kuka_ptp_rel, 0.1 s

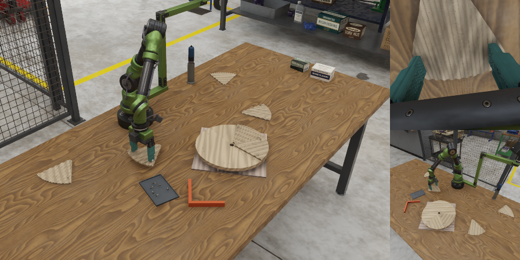R joints -11 26 -54 131 23 45 8, 247 -185 41, 0 0 -100, 100 2 0, 88. Camera 1272 -1065 1079, -53 63 -57, 76 65 2

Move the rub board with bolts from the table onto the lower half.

PTP_REL {A1 -1.77, A2 -0.04, A3 0.39, A4 -2.04, A5 -1.76, A6 1.87, A7 0.82}
GRIP(94.0)
